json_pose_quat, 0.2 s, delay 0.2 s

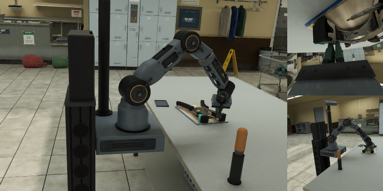R 567 203 65, 18 62 -77, -96 28 0, 6. Base. Camera -151 -1150 567, 20 93 -29, 98 -20 5
{"arm": {"position": [0.567, 0.203, 0.065], "rotation": [0.274, -0.562, 0.753, 0.206], "gripper": 0.006}, "base": [0.000, 0.000, 0.000]}

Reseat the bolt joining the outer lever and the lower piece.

{"arm": {"gripper": 0.000}}
